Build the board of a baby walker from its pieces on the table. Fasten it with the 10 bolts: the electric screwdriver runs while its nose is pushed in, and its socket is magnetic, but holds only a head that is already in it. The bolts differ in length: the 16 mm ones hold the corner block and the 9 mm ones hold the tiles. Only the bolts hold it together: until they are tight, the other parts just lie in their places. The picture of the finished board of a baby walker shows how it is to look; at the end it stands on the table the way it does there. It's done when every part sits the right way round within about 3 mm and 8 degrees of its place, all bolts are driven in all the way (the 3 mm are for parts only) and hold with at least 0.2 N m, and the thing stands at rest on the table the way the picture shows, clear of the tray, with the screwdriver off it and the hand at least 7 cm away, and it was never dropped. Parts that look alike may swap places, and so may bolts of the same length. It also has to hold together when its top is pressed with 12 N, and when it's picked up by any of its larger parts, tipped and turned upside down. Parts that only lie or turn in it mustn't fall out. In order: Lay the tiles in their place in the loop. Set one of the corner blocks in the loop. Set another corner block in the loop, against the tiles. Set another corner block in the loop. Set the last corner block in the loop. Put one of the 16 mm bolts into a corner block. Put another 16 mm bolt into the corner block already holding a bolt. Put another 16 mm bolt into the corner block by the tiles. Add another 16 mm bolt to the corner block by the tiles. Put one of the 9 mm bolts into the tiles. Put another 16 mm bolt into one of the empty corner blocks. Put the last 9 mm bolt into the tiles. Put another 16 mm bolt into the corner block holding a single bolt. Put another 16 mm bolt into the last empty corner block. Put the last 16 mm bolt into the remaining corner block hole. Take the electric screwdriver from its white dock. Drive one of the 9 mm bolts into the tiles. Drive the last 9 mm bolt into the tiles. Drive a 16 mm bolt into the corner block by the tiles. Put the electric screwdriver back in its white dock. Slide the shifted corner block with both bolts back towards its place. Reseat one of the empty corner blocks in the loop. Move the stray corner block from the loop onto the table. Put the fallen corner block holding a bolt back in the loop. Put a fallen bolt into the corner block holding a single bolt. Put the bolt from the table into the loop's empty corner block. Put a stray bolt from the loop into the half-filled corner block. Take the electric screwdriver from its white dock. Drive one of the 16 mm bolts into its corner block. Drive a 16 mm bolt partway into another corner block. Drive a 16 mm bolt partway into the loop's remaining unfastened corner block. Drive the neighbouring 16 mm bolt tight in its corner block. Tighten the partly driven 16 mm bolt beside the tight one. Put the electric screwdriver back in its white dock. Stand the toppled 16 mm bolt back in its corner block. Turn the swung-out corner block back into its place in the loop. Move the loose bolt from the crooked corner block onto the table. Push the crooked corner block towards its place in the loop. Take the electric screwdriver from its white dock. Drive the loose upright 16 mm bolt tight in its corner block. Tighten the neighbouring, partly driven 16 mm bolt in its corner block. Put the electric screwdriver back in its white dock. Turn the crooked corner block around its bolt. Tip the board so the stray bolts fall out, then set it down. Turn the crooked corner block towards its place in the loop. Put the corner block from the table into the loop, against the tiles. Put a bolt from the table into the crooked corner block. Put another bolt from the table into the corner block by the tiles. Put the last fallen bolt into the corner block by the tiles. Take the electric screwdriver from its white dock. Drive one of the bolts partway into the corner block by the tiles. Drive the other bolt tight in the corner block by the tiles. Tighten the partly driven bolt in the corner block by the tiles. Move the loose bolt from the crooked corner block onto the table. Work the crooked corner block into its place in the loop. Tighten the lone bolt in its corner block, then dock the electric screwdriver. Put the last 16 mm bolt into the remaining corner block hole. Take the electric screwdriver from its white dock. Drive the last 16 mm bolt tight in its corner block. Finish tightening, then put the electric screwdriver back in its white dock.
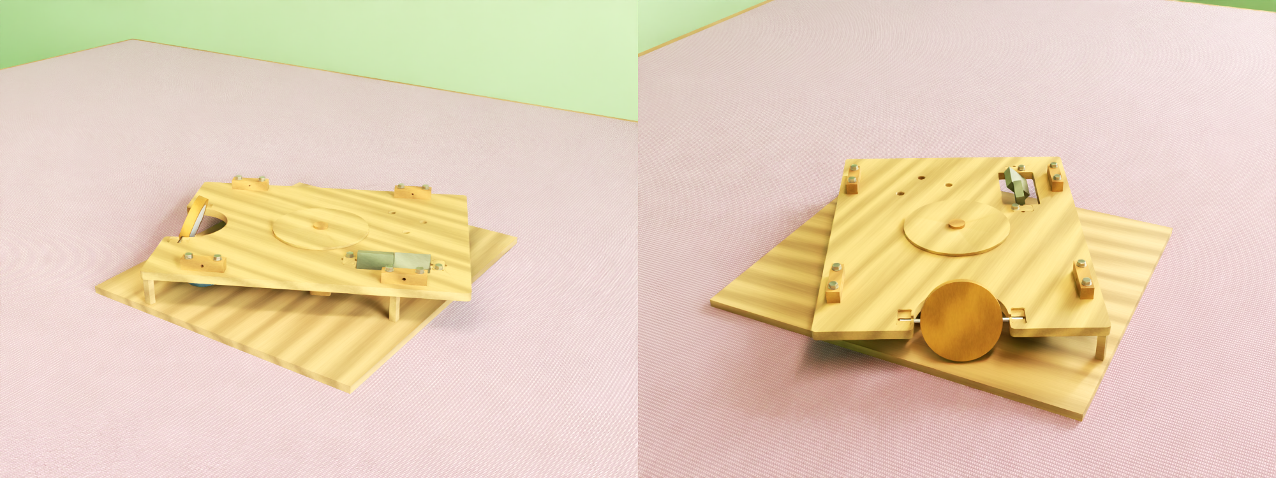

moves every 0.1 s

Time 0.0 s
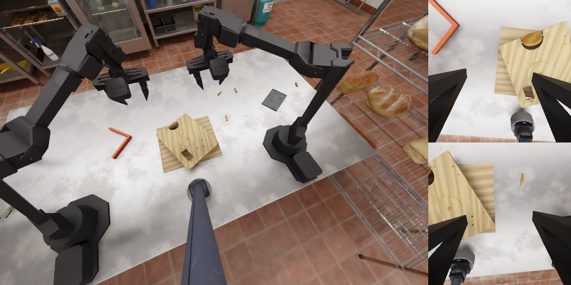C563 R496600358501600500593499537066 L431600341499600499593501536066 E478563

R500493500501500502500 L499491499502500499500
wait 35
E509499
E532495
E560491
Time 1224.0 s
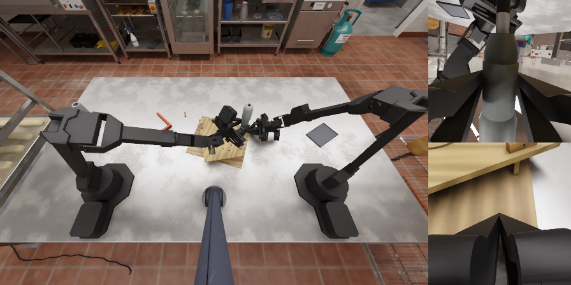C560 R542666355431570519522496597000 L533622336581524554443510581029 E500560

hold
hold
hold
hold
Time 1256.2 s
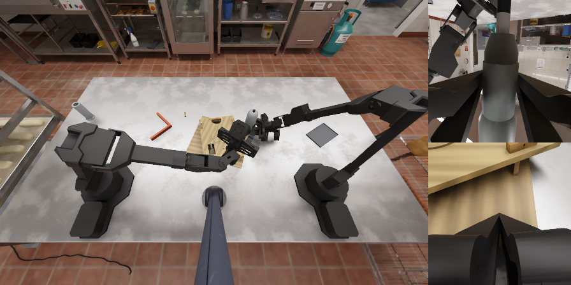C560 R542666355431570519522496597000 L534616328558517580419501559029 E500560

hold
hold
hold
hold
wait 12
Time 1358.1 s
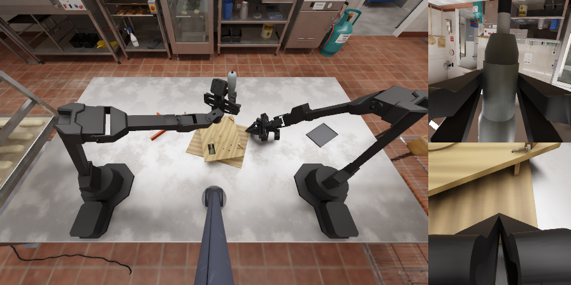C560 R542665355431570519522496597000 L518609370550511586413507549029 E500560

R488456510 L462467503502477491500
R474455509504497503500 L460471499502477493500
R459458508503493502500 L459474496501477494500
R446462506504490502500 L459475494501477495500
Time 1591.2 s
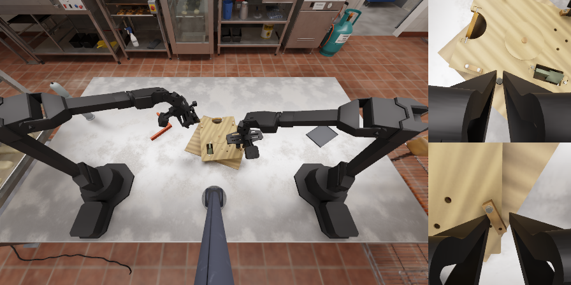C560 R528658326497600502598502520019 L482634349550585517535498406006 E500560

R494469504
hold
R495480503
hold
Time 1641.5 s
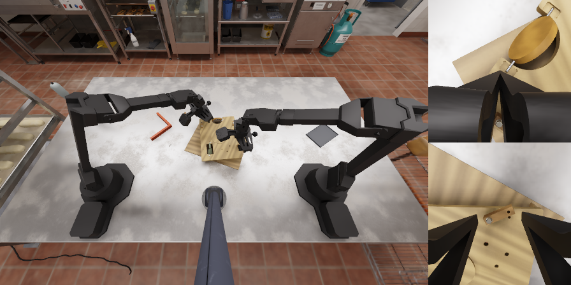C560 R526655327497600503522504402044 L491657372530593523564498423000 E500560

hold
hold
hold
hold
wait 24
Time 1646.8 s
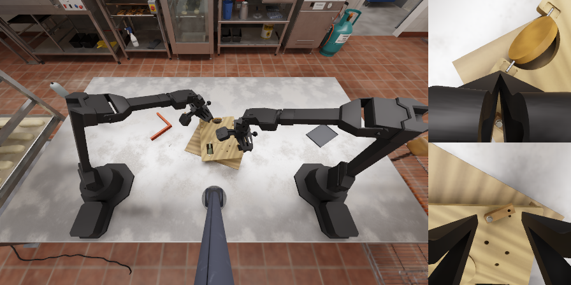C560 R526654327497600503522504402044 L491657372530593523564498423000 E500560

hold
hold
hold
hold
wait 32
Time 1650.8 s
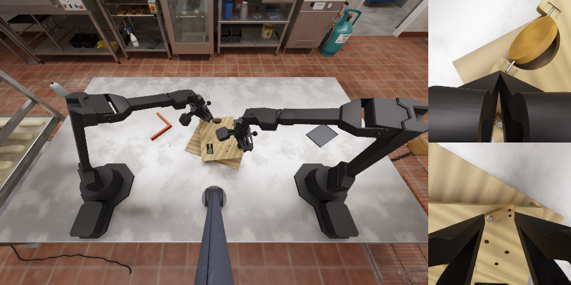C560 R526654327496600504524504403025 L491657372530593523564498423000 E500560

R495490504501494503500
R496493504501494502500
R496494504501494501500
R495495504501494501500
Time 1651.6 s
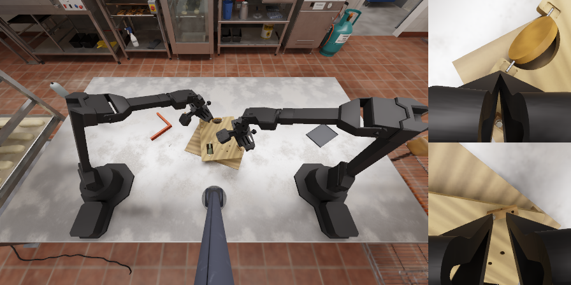C560 R526654328496600503538504408013 L491657372530593523564498423000 E500560

R495493504501495502500
R495494504501495502500
R495494504501495501500
R495494504501495501500
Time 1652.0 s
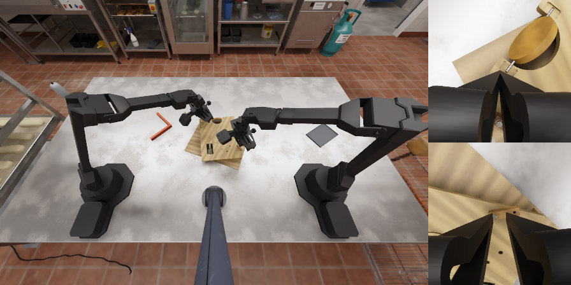C560 R526654328496600503544505410013 L491657372530593523564498423000 E500560

R495494504501495502500
R496494505501495502500
R496494505501495502500
R495493505501495502500
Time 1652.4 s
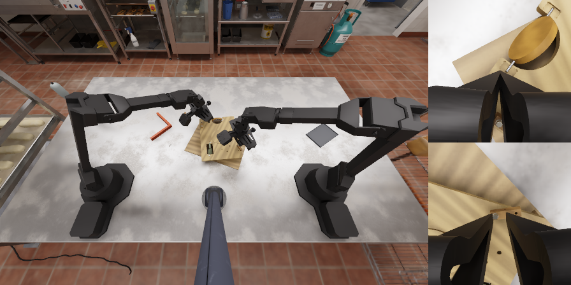C560 R526654329496600503549505413013 L491657372530593523564498423000 E500560

R495493504501495502500
R495493503501495502500
R495494503500495502500
R495494503500495502500
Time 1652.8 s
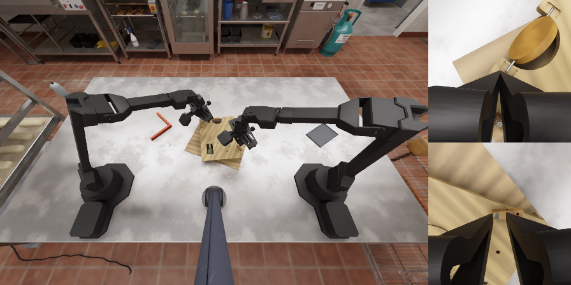C560 R525654329496600503554505416013 L491657372530593523564498423000 E500560

R495493504501495501500
R495493504501495501500
R495493504501495501500
R496494504501495502500
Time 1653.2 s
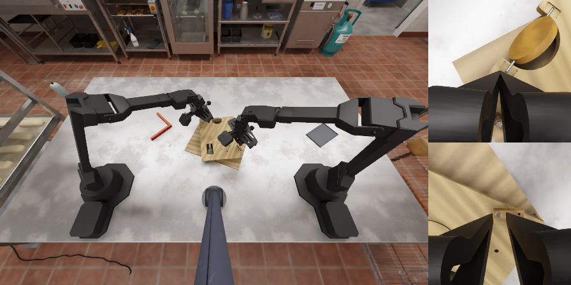C560 R525654329496600503559505420013 L491657372530593523564498423000 E500560

R496494504501496502500
hold
hold
hold
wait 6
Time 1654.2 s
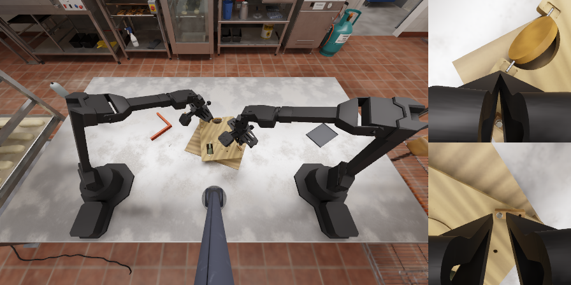C560 R525654330496600503562505422013 L491657372530593523564498423000 E500560

hold
hold
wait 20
R496495502
R497498501
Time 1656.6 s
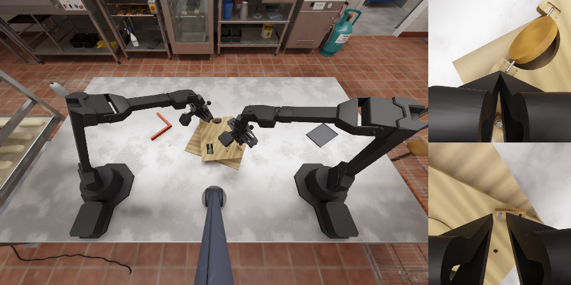C560 R525653330496600503562505422013 L491657372530593523564498423000 E500560

R499502501
R500504500
R501505500
R501504500
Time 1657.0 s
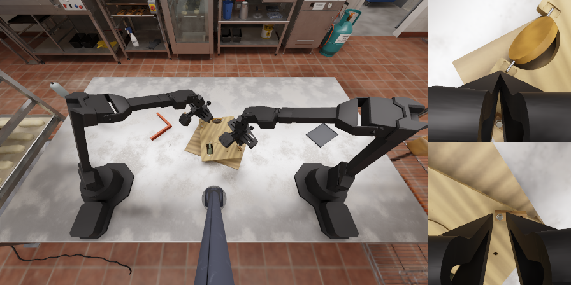C560 R525655330495600503562506422013 L491657372530593523564498423000 E500560

R500503501
R500502501
R500502501
hold
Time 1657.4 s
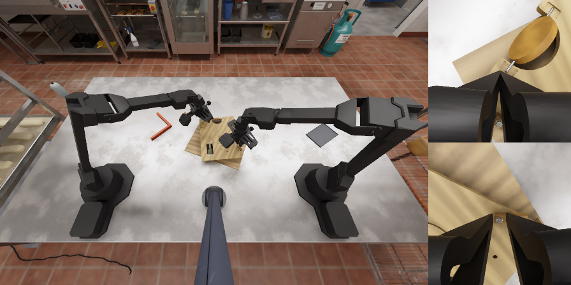C560 R525656330495600503562506422013 L491657372530593523564498423000 E500560

hold
hold
R499499501500500501487
hold
hold
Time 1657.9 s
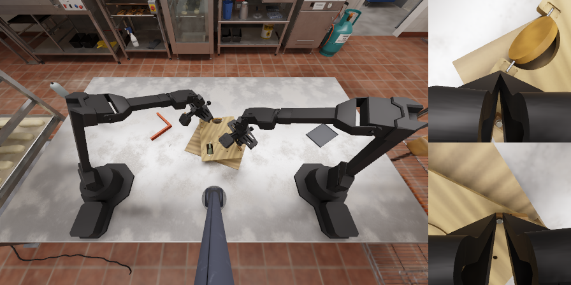C560 R525656330495600503562506422005 L491657372530593523564498423000 E500560

hold
hold
hold
hold
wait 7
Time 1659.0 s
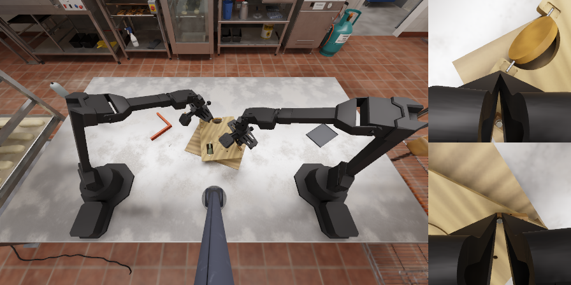C560 R525656330495600503562506422004 L491657372530593523564498423000 E500560

hold
hold
hold
hold
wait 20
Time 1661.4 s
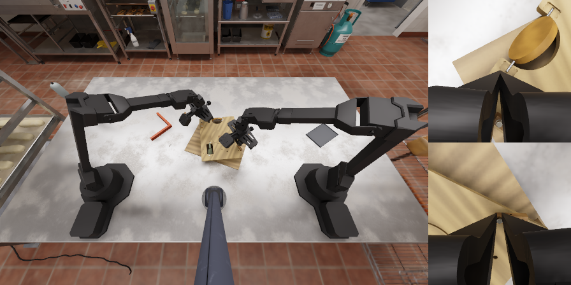C560 R525656330495600503562506422004 L491657372530593523564498423000 E500560

hold
hold
hold
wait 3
R500499501501494500500
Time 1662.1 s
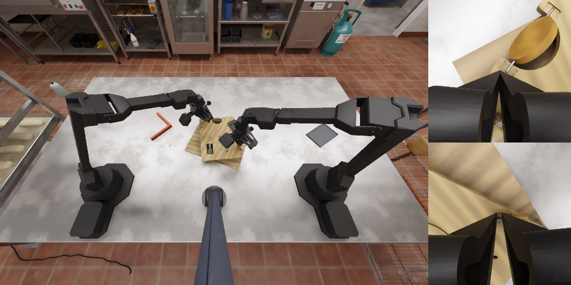C560 R525656330495600503562506422004 L491657372530593523564498423000 E500560

R499499501502480499500
R499499501504466499500
R499499501505457499500
R499499501506454499500
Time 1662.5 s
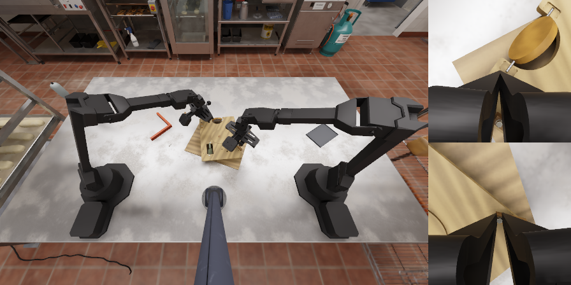C560 R525656330495600504582506443005 L491657372530593523564498423000 E500560

R500499501506454499500
R500499502505461500500
R500499502504475500500
hold
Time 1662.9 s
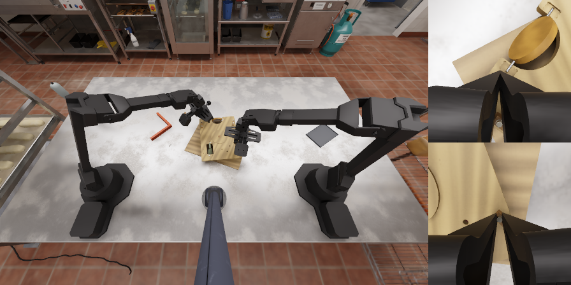C560 R525656329494600506599507486005 L491657372530593523564498423000 E500560

hold
R500499503501499501500
hold
hold
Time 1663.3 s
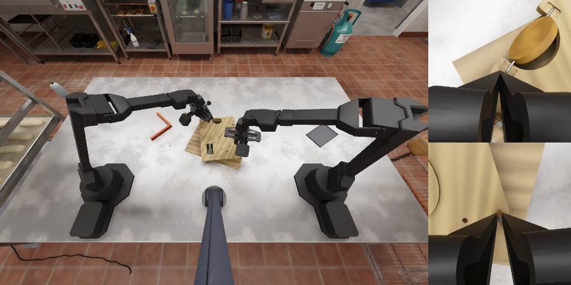C560 R525656329494600506599507488005 L491657372530593523564498423000 E500560

hold
hold
hold
hold
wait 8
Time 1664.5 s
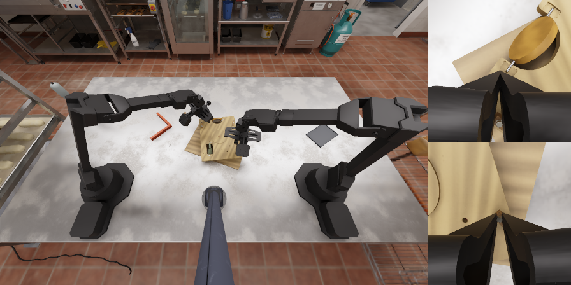C560 R525656329494600506599507489005 L491657372530593523564498423000 E500560

hold
hold
hold
hold
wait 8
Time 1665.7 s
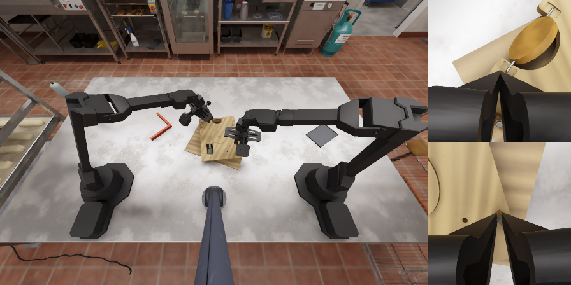C560 R525656329494600506599507489005 L491657372530593523564498423000 E500560

hold
hold
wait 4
R500499503501500501514
R498497502501500501509 L498505499499500501500
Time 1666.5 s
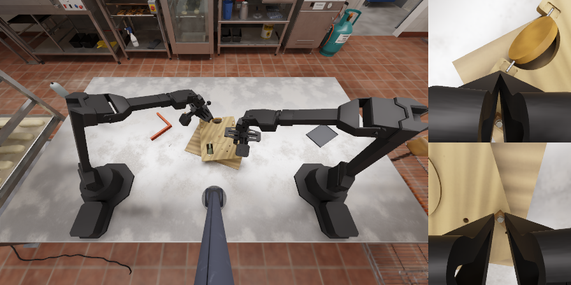C560 R525656329493600507599508489013 L491657372530593523564498423000 E500560

R498493501501500502500 L503492501501500498500
R498492501 L505487502502500497500
L505486502
hold
hold
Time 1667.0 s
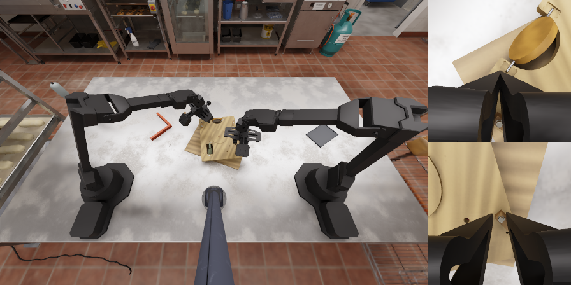C560 R525656329493600507599508489013 L491657372530593523564498423000 E500560

R497486501
R496477502501500503500
R495466504502499504500
R493454506502497505500
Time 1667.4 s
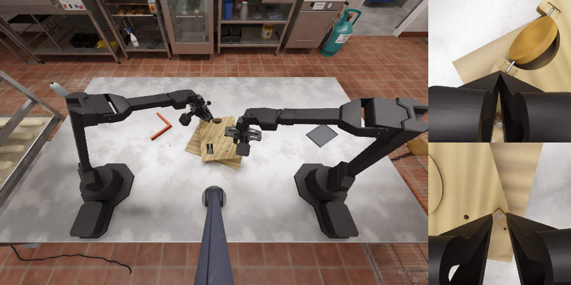C560 R525653329494600507599507490014 L491657372530593523564498423000 E500560

R492456510502492505500 L505479503
R490466513501486504500 L504468504503500496500
R488477517502482505500 L497459509504501498500
R487482519502480506500 L487451515506501501500
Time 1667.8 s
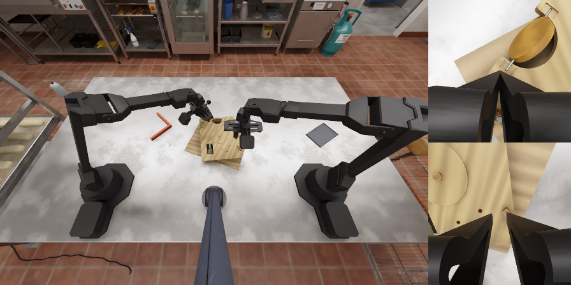C560 R523645333491599506599509507014 L490655372529593522563499422000 E500560

R486488519503479506500 L472455523507502506500
R486490519503479505500 L456468529507502511500
R486491520504479506500 L446480531507503515500
R487490520504479506500 L441486531507503517500
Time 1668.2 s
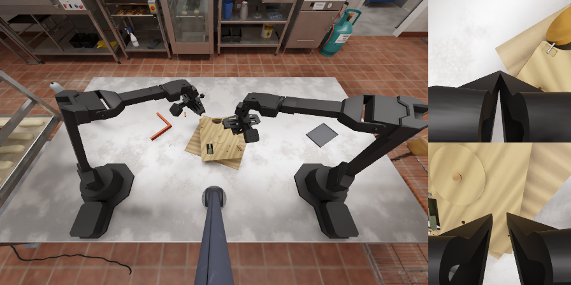C560 R520644338486599505594512532014 L477651379515595526560512421000 E500560

R488490521504479506500 L438490528507503518500
R488489522505480506500 L437492525506504518500
R488490521505480506500 L437491523505504518500
R488490522506480506500 L437490522504504518540
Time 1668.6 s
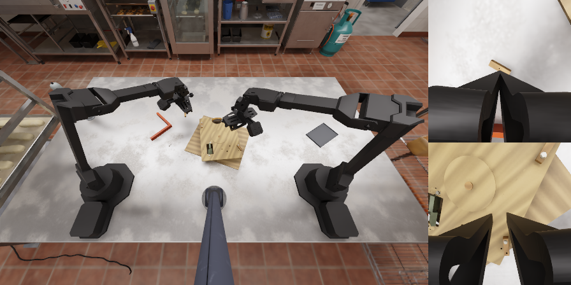C560 R518643344481598505583514555014 L457654386495596528551527418000 E500560

R489490522506479506500 L437488520504503518540
R490489523507479506500 L437486518503503519540
R490489523507480506500 L436485516502503519540
R490489523508480506500 L434484514501503519536
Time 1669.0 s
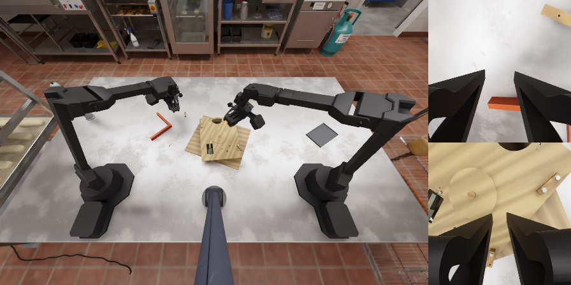C560 R516643350476597505566512574014 L436654391475592529540537416033 E500560

R490489523508480506500 L432483513501503520500
R491489523508480506500 L432482512500503520500
R492488524509480505500 L432480510499502520500
R492487525509481505500 L432479507498502520500
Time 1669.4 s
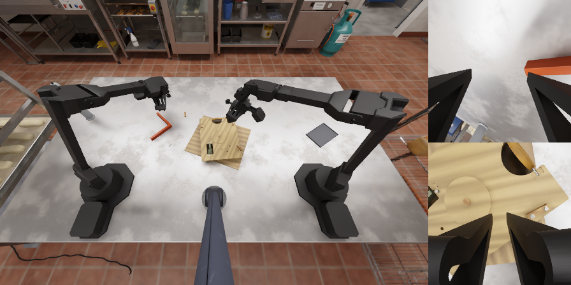C560 R515642356471595506545508589014 L415654394455585526528541413056 E500560

R492487525510481505500 L431477504497502521500
R493487525510481506500 L431476502497502521500
R494488524510482505500 L431474501496502521500
R495488523509484505500 L432473500495501522500
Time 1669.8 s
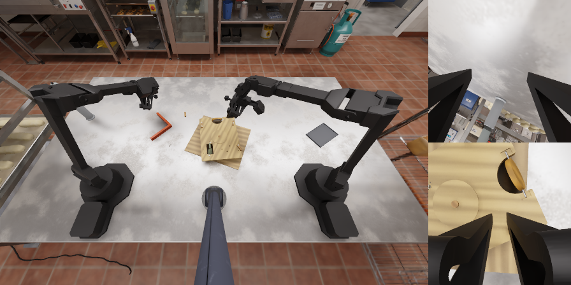C560 R514641363466594508523500597014 L393650394436574522515540410056 E500560

R495488519508488504500 L433471498494501522500
R495489515506491504500 L435469495493501522500
L437468492493501522500
R495490507 L438467490492500522500
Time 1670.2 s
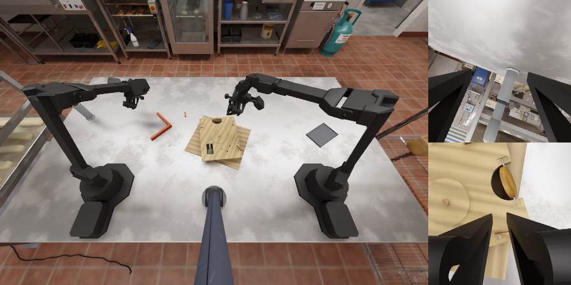C560 R514640366464593509513496599014 L373645392420558515505532405056 E500560

L440466489492500522500
L442464487491499522500
L443462486490499521500
L444462485490498521500
